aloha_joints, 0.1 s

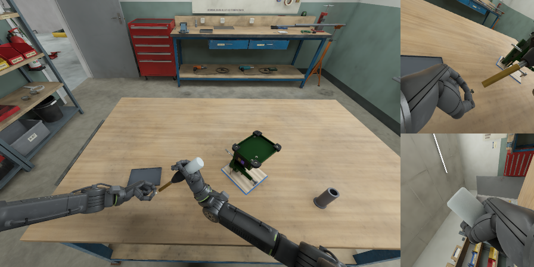R joints 18 18 -61 88 30 47 112, 420 72 254, -14 68 72, 99 11 8, 0, tips 15 43 99, 17 45 104, 4 35 100, -10 40 103, -24 57 92. L joints 61 68 -109 105 10 11 130, 407 175 79, -20 -86 -47, -96 8 27, 0, tips 15 -35 90, 16 -46 91, 5 -37 54, -9 -36 48, -18 -35 44. Torso joints 756. Base. Camera 136 2 671, 72 0 -69, 0 -100 0
[1.057, 1.187, -1.909, 1.832, 0.182, 0.200, 2.271, 0.00, 0.015, -0.035, 0.090, 0.016, -0.046, 0.091, 0.005, -0.037, 0.054, -0.009, -0.036, 0.048, -0.018, -0.035, 0.044, 0.319, 0.313, -1.066, 1.543, 0.519, 0.814, 1.947, 0.00, 0.015, 0.043, 0.099, 0.017, 0.045, 0.104, 0.004, 0.035, 0.100, -0.010, 0.040, 0.103, -0.024, 0.057, 0.092, 0.756, 0.000, 0.000, 0.000]

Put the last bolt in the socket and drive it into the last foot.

[1.058, 1.188, -1.909, 1.834, 0.181, 0.199, 2.271, 0.00, 0.015, -0.038, 0.088, 0.017, -0.043, 0.090, 0.005, -0.037, 0.054, -0.009, -0.036, 0.048, -0.018, -0.034, 0.043, 0.331, 0.288, -1.089, 1.492, 0.497, 0.848, 1.952, 0.00, 0.022, 0.069, 0.080, 0.016, 0.017, 0.087, 0.004, 0.034, 0.099, -0.010, 0.039, 0.102, -0.024, 0.056, 0.092, 0.756, 0.000, 0.000, 0.000]
